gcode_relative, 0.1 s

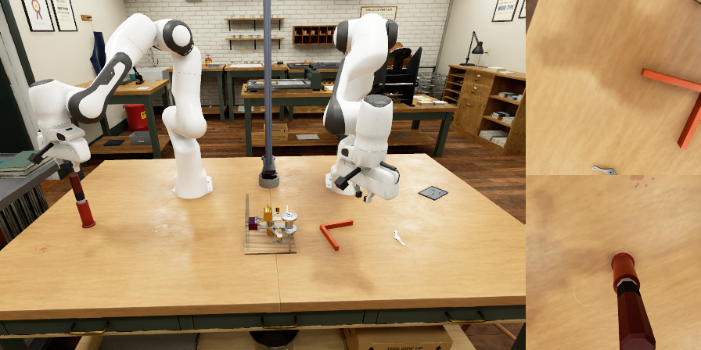R 336 -705 258, 0 0 -100, -40 -92 0, 50. L 536 254 231, 0 0 -100, -88 -47 0, 22. Camera 1300 -54 674, -90 2 -43, 2 100 -1

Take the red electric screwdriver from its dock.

T1 G91 G1 X-5.3 Y-1.9 Z-3.1 A-0.1 B0.1 C0.8 S50.4
T2 G91 G1 X0.0 Y-0.1 Z0.0
